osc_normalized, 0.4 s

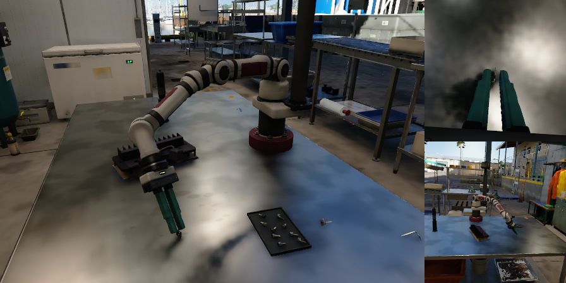R 447 402 23, -19 57 -80, 83 53 18, 12. Camera 518 965 480, -25 -88 -40, -96 29 -2

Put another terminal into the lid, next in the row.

[0.000, 0.000, 0.000, 0.000, 0.000, 0.000, 1.00]
